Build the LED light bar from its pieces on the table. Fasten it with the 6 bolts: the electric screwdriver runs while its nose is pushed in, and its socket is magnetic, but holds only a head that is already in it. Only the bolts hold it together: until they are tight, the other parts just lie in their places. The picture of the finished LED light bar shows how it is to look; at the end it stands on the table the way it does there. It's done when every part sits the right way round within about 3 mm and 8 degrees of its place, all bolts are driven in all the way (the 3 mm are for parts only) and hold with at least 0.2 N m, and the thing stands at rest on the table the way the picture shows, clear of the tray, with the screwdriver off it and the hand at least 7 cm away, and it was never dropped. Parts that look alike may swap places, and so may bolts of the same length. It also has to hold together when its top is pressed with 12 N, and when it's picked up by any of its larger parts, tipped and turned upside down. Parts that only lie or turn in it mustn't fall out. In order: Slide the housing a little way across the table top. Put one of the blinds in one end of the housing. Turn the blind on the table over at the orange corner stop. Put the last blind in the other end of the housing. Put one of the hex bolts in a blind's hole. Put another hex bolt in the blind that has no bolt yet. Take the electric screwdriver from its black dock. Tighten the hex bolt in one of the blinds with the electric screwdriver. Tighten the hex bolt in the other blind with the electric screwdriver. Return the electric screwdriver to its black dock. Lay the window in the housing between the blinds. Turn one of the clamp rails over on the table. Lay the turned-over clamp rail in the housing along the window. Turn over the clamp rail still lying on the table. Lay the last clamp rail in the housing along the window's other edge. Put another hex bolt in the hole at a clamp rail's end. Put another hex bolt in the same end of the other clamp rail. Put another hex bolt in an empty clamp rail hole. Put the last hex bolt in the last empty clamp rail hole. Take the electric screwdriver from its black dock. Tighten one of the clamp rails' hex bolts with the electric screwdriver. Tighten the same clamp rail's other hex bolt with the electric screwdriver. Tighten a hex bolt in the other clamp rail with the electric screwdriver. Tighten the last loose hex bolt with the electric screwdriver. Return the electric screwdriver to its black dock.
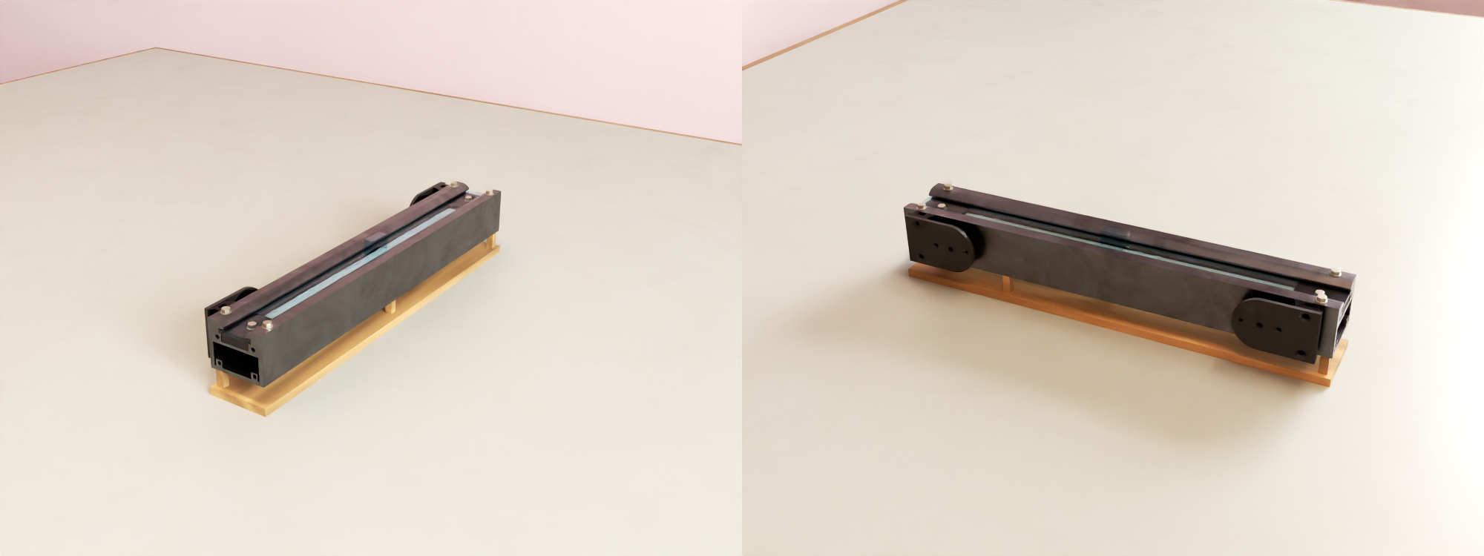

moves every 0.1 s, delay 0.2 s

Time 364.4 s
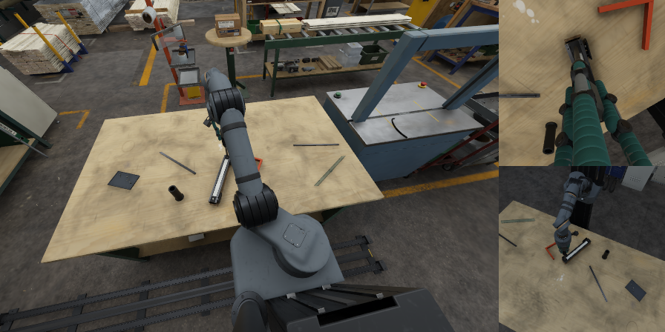C556 R466657405501600498597499524031e483571352

R499500499
R499500499
hold
hold
R501498500
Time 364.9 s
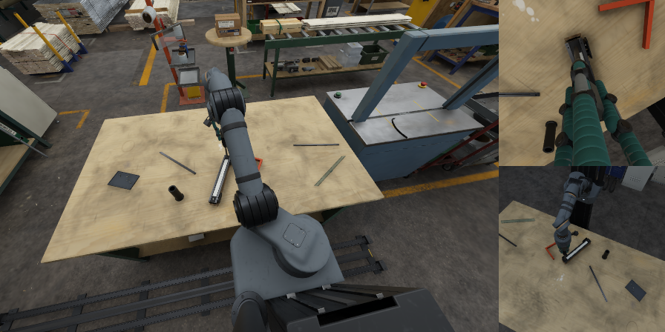C556 R466657405501600497597500524031e484571351

hold
hold
hold
hold
hold
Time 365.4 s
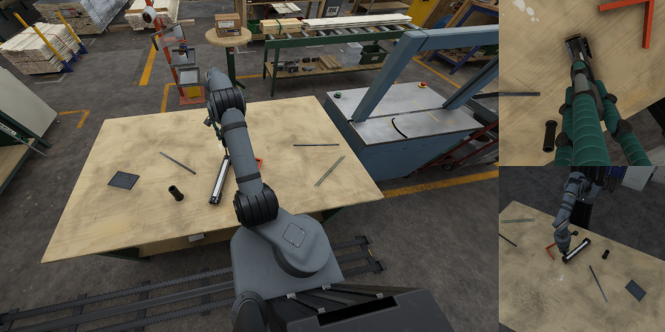C556 R466657405500600497597500524031e484571352

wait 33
R500499500
R500500500
hold
hold
R500500500
hold
R500501500
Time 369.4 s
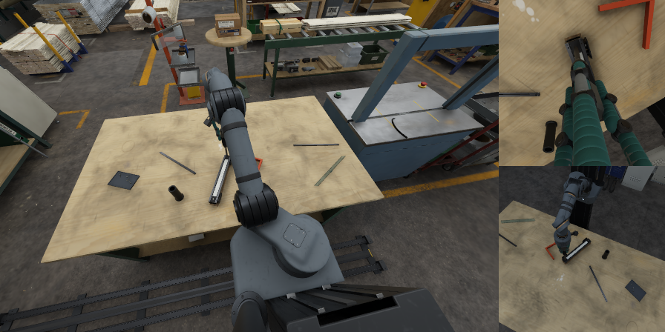C556 R466657405500600497597500524031e484571352

hold
R500499500
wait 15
R500499499
hold
R499500498
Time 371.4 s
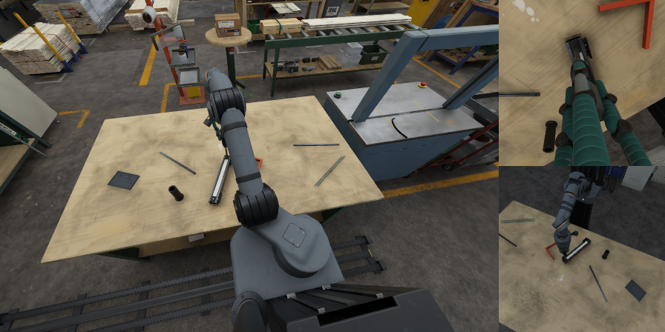C556 R466657405500600497597500524031e484571352

R499500498
hold
R500501499
hold
R501502500
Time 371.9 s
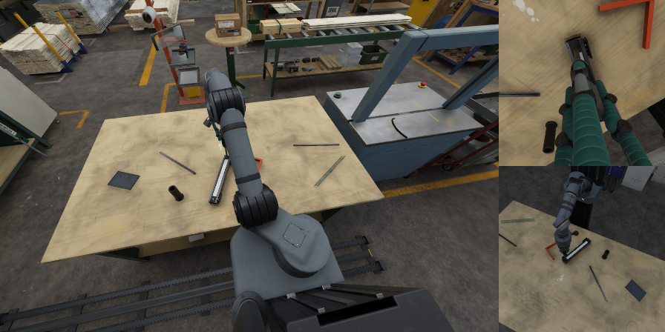C556 R466657405501600498597500524031e484571351

R500503500
R500504500
hold
R500504499
hold
